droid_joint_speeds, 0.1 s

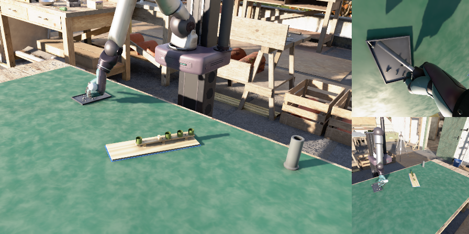R joints 13 43 -8 121 -22 -16 -119, 498 -182 42, 68 -59 -44, -6 55 -83, 0, tips 35 65 102, 20 38 69, 5 36 68, -9 31 64, -22 30 62. Torso joints 657. Base. Camera 1290 919 604, -71 -54 -44, -62 78 5

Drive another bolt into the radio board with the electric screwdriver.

[0.22, 0.03, 0.14, -0.13, -0.03, 0.10, 0.15, 1.00, 0.000, 0.000, 0.000, 0.000, 0.000, 0.000, 0.000, 0.000, 0.000, 0.000, 0.000, 0.000, 0.000, 0.000, 0.000, 0.000, 0.000, 0.000, 0.00]
